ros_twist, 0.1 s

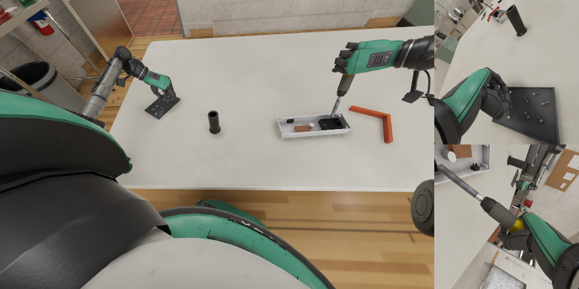R 703 -109 196, 79 44 -42, -54 83 -14, 0, tips 35 61 104, 20 35 71, 5 34 70, -9 30 66, -21 29 64. L 473 479 22, 1 -3 -100, -37 93 -4, 0, tips 17 -39 106, 19 -52 108, 6 -44 70, -10 -40 63, -21 -39 57. Base. Head 26 54. Camera 125 32 502, 41 25 -88, 43 -90 -6

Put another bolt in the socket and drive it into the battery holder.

right_twist: {linear: {x: -0.072, y: 0.066, z: 0.089}, angular: {x: 0.12, y: -0.04, z: 0.17}}
right_gripper: {position: 0.000}
right_thumb: {thumb_x: 0.000, thumb_y: 0.000, thumb_z: 0.000}
right_index: {index_x: 0.000, index_y: 0.000, index_z: 0.000}
right_middle: {middle_x: 0.000, middle_y: 0.000, middle_z: 0.000}
right_ring: {ring_x: -0.007, ring_y: 0.001, ring_z: 0.009}
right_little: {little_x: 0.000, little_y: 0.000, little_z: 0.000}
left_twist: {linear: {x: 0.026, y: -0.062, z: 0.072}, angular: {x: -0.29, y: 0.20, z: 0.17}}
left_gripper: {position: 0.000}
left_thumb: {thumb_x: 0.000, thumb_y: 0.000, thumb_z: 0.000}
left_index: {index_x: 0.000, index_y: 0.000, index_z: 0.000}
left_middle: {middle_x: 0.000, middle_y: 0.000, middle_z: 0.000}
left_ring: {ring_x: 0.000, ring_y: 0.000, ring_z: 0.000}
left_little: {little_x: 0.000, little_y: 0.000, little_z: 0.000}
cmd_vel: {linear: {x: 0.000, y: 0.000}, angular: {z: 0.00}}
head: {pan: 0.00, tilt: 0.00}
